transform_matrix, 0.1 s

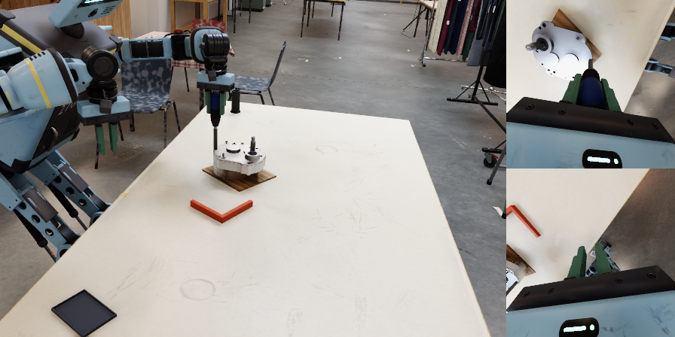R 426 -381 997, 0 0 -100, -70 -71 0, 18. L 588 31 980, 1 -1 -100, -100 10 -1, 34. Base. Camera 945 -1301 1446, -15 89 -44, 98 19 5
right matrix: 0.712 -0.702 -0.001 0.426 -0.702 -0.712 -0.003 -0.381 0.002 0.003 -1.000 0.997; gripper: 0.018
left matrix: -0.097 -0.995 0.009 0.588 -0.995 0.097 -0.007 0.031 0.006 -0.010 -1.000 0.980; gripper: 0.034
base: 0.000 0.000 0.000

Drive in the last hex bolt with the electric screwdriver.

right matrix: 0.712 -0.702 -0.003 0.426 -0.702 -0.712 -0.003 -0.381 0.001 0.004 -1.000 0.996
left matrix: -0.098 -0.995 0.005 0.588 -0.995 0.098 -0.005 0.031 0.005 -0.005 -1.000 0.974; gripper: 0.000
